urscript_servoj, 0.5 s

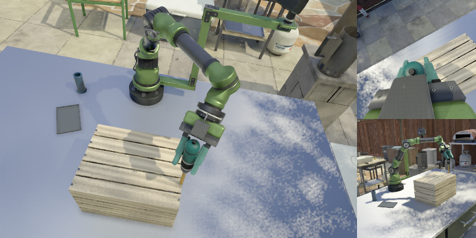R joints -16 29 28 65 -79 82 47, 544 211 341, 67 -24 -71, -34 -94 0, 39. Camera 820 168 840, -64 1 -77, -13 98 12
servoj([-0.2854, 0.5125, 0.4934, 1.1331, -1.3724, 1.4338, 0.8160])
rq_move(149)

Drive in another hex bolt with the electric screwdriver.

servoj([-0.2840, 0.5151, 0.4924, 1.1510, -1.3721, 1.4230, 0.8307])
rq_move(176)
